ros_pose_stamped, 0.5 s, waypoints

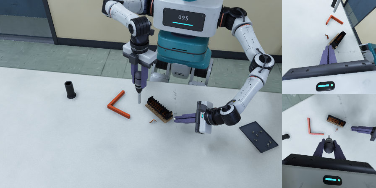R 554 -87 242, 0 -1 -100, 34 94 0, 35. L 549 93 66, -21 -75 -63, -87 -15 47, 3. Base. Camera 1307 172 961, -67 -23 -70, -32 95 0
right_pose: {position: {x: 0.5543, y: -0.0866, z: 0.2422}, orientation: {x: 0.172, y: 0.985, z: -0.003, w: 0.001}}
right_gripper: {position: 0.0353}
left_pose: {position: {x: 0.5494, y: 0.0928, z: 0.0657}, orientation: {x: 0.747, y: -0.506, z: 0.136, w: 0.410}}
left_gripper: {position: 0.0028}
base: {forward: 0.0000, left: 0.0000, turn_left: 0.000}

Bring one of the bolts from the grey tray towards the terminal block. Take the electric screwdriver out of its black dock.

right_pose: {position: {x: 0.5578, y: -0.0339, z: 0.2268}, orientation: {x: 0.296, y: 0.955, z: -0.002, w: 0.003}}
right_gripper: {position: 0.0255}
left_pose: {position: {x: 0.5675, y: 0.0124, z: 0.0683}, orientation: {x: 0.541, y: -0.681, z: 0.281, w: 0.405}}
left_gripper: {position: 0.0001}
base: {forward: 0.0000, left: 0.0000, turn_left: 0.001}
